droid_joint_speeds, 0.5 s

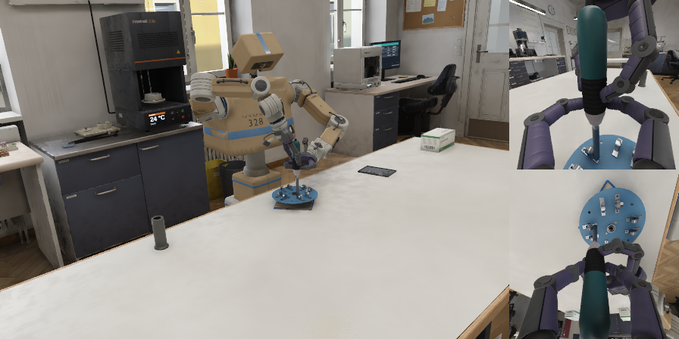R joints 123 33 -114 96 -56 26 -1, 468 -175 187, 14 36 -92, -94 35 0, 24, tips 0 -19 145, 0 21 146. L joints 62 5 -93 79 16 -6 151, 474 -183 161, 43 -90 1, -90 -43 0, 24, tips 0 22 129, 0 -19 130. Torso joints 408. Base. Camera 1536 -1216 643, -75 59 -31, 63 77 -7

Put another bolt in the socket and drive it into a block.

[-0.06, 0.01, 0.08, -0.01, -0.07, -0.03, -0.03, 0.93, 0.000, 0.000, 0.000, 0.000, 0.000, 0.000, -0.13, 0.00, 0.20, -0.01, -0.15, 0.04, -0.15, 0.93, 0.000, 0.000, 0.000, 0.000, 0.000, 0.000, 0.001, 0.000, 0.000, 0.000]
